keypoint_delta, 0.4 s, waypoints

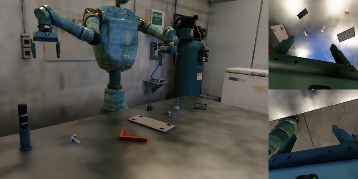R -455 66 1057, 0 100 0, -75 0 -67, 110. L 239 109 1408, 1 100 -1, 89 0 45, 110. Base. Camera 447, 1 21 98, 100 -4 0

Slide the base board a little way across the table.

R500501501493500507495499505 L598461509512500461495498503
